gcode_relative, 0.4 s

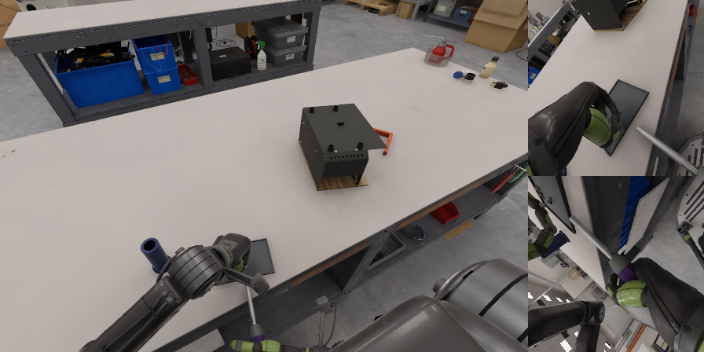R 189 -10 39, 32 86 40, 35 28 -89, 0, tips 35 64 103, 20 39 67, 6 37 67, -9 32 64, -23 34 64. L 345 -102 24, -4 -4 -100, -72 69 0, 0, tips 18 -41 105, 19 -53 107, 6 -45 64, -10 -42 57, -22 -42 52. Base. Head -26 46. Camera 92 -37 607, 62 -31 -72, -44 -90 0

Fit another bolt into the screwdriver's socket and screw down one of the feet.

T1 M100 (little) 0.9 -0.1 0.0
T2 G91 G1 X-4.4 Y-0.6 Z-2.1 A-0.7 B0.4 C-16.0 S0.0
